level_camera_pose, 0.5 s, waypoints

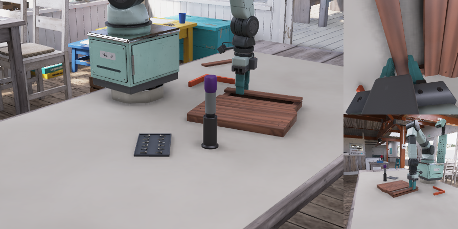R 239 545 1735, 0 100 1, -46 0 -89, 34. Camera 583, -1 34 94, 100 1 0
R560636684500600501454500411034

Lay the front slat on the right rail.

R560637684500600501454500411000
